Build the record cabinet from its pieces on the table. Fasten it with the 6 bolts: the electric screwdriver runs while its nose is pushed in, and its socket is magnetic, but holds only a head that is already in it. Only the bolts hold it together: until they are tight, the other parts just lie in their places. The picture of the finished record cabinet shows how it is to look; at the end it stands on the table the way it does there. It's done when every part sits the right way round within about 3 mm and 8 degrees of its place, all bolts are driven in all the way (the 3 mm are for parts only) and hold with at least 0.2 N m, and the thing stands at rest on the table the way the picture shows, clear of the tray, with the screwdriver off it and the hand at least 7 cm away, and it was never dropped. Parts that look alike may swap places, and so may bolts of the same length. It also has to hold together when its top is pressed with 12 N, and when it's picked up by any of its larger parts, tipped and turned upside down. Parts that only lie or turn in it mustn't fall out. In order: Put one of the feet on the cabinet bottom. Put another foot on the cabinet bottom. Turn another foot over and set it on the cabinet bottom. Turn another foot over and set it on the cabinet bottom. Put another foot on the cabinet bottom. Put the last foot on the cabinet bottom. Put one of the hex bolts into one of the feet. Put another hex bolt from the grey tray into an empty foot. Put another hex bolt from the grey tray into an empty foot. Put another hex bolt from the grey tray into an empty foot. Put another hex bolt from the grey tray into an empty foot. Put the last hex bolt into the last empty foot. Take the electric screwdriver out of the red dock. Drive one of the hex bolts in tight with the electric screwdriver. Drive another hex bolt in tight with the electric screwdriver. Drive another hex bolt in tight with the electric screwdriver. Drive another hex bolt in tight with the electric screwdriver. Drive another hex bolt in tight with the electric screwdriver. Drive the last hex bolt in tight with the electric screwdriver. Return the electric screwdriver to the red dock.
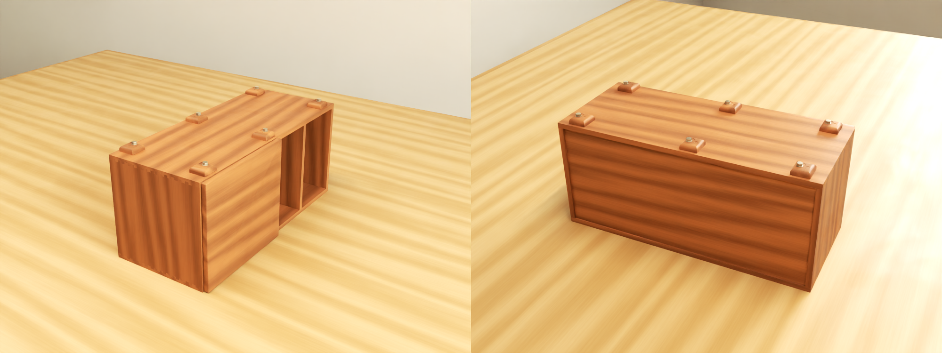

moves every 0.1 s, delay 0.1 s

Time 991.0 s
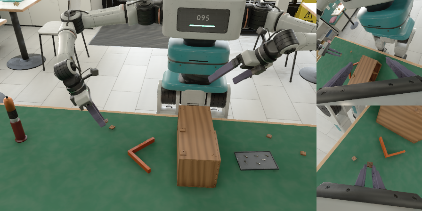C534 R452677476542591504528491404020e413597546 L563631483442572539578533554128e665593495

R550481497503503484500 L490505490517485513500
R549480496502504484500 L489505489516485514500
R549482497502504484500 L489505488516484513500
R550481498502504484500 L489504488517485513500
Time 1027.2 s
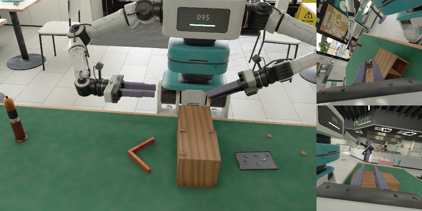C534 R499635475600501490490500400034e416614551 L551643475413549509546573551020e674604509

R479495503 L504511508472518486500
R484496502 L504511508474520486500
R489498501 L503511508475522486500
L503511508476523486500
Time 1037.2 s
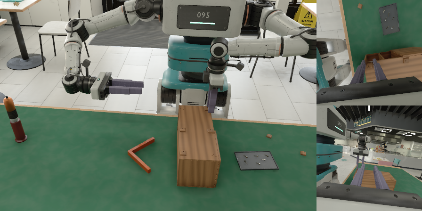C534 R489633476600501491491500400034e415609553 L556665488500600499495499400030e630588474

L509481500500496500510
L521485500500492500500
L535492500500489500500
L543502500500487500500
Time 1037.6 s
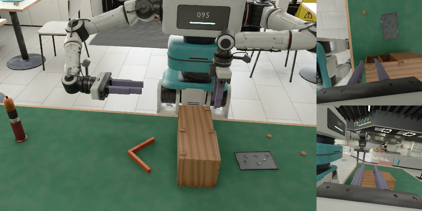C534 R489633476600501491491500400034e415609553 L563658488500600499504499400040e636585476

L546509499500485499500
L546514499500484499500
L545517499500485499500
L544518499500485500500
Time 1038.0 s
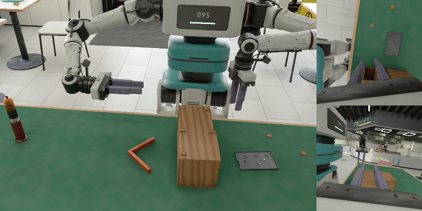C534 R489633476600501491491500400034e415609553 L583662488500600498526498404040e656587487

L544519499501485500500e537504539
L543520500500485499500
L542522500500484499500
L542525500500484500500
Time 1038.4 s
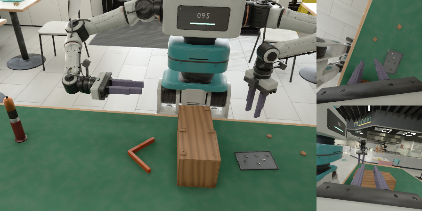C534 R489633476600501491491500400034e414609553 L602671488500600499548499412040e673589505

L541526498500485499500
L536528498500485499500
L531529498500485499500
L523526500500485500500
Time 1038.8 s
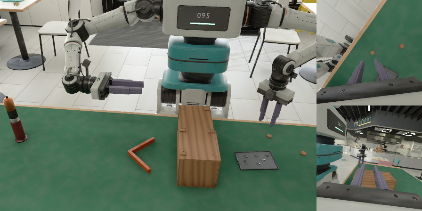C534 R489633476600501491491500400034e414609553 L619683487501600500567499426040e681592521

L514521500499486500500
L507517500499490500500
L503513500500493500500
L500510500
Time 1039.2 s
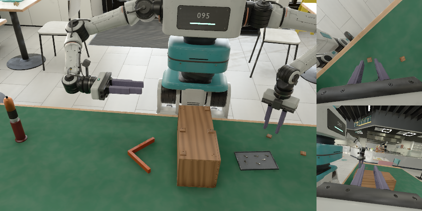C534 R489633476600501491491500400034e414609553 L624692487500600499579499439040e682593525

L499507500
hold
L500501500
hold
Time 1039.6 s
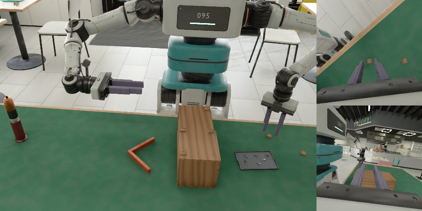C534 R490633476600501491491500400034e414609553 L624695487500600499580499441040e682594524

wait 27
L500500500500499500487
L500503500
L500507499500499499500
L500508499
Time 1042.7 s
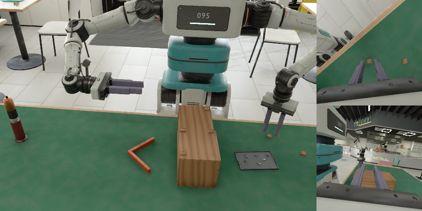C534 R490633476600501491491500400034e414609553 L624695487501600499581499441027e682594523

L500506499500499500500
L500505499e499498497
L500504499
L500504500
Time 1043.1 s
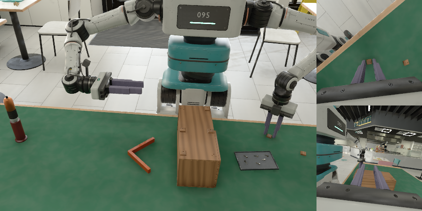C534 R490633476600501491491500400034e415609553 L624698487501600499582499442027e681595521

L500503500
L500503500
L500503500
L500503500
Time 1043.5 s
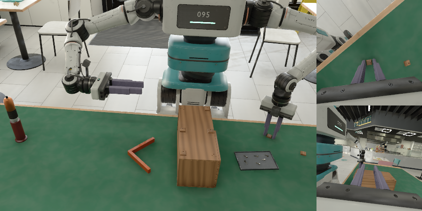C534 R490633476600501491491500400034e415609553 L624700487501600499582499442027e680595521

L500503500
hold
L500502501500499500500
L500502501500499500473
hold
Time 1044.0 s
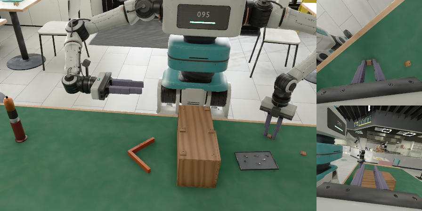C534 R489633476600501491491500400034e415609553 L624700487501600499582499443027e680595520

hold
hold
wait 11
L500500500
L500496500
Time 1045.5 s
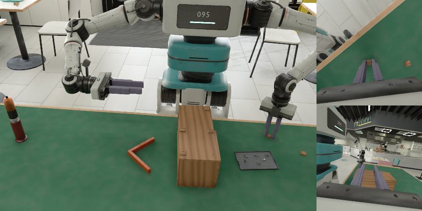C534 R489633476600501491491500400034e415609553 L624700487501600499582499443020e680595520

L498490500500498500500
L496483500500495500500
L489478501500490500500
L479475501500484500500
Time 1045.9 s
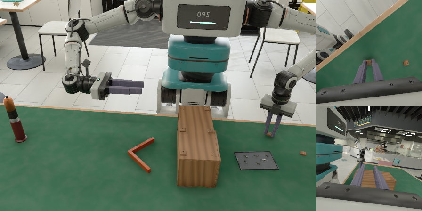C534 R490633476600501491491500400034e415609553 L623696487501600499584499446020e681594522

L469473501500479500500
L462471500500477500500
L458472501501476500500e481499463
L455474501501476500500
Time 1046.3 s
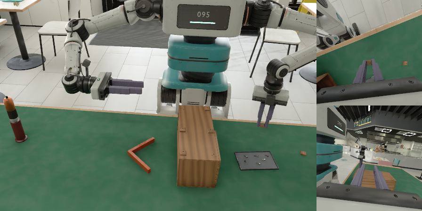C534 R490633476600501491491500400034e415609553 L611684487501600499596498473020e678594514

L455476502501476500500
L454479503500475501500
L453481503500475501500
L452481502500475501500
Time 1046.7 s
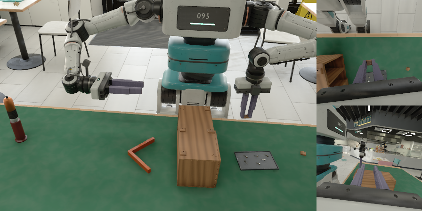C534 R489633476600501491491500400034e414609553 L592673487502600500600498509020e665594496

L451481501500475500500
L451481502500476500500
L451482502500476501500
L451485501500475501500
